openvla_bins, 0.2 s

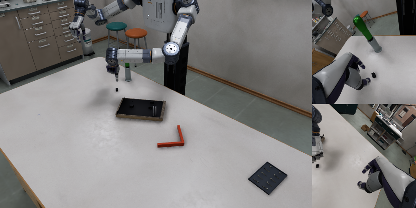R -471 -410 1510, 12 82 56, -44 55 -71, 17, tips 15 24 125, 15 69 126, 6 44 74, -10 40 66, -21 39 59. L -248 -168 1505, 0 81 59, 23 57 -79, 20, tips 15 -22 124, 15 -72 125, 6 -44 74, -10 -40 66, -21 -39 60. Base. Camera 856, 0 -81 -59

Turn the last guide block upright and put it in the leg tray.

111 105 127 132 130 148 45 128 128 128 128 128 128 128 128 128 128 128 128 128 128 128 124 141 145 129 137 134 54 128 128 128 128 128 128 128 128 128 128 128 128 128 128 128 128 128 128
